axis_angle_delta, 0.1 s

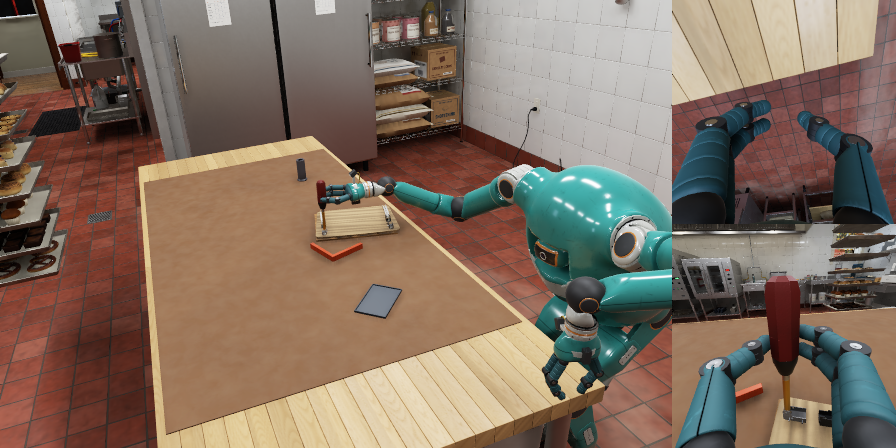R 623 -602 922, 99 -10 -1, -10 -99 1, 24, tips 0 -21 145, 12 21 146, -12 20 147. L 411 399 831, 0 0 -100, -96 27 0, 29, tips 0 24 145, 12 -22 146, -12 -23 146. Base. Camera 1092 1041 1669, -26 -85 -45, -94 33 -7

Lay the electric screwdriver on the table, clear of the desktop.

right position: 0.0 0.1 -0.7; gripper: 0.9; thumb: 0.0 2.3 -1.0; index: 0.0 -1.9 -0.7; middle: 0.0 -2.0 -0.8
left position: 0.0 0.0 0.0; thumb: 0.0 0.0 0.0; index: 0.0 -0.1 0.0; middle: 0.0 0.0 0.0
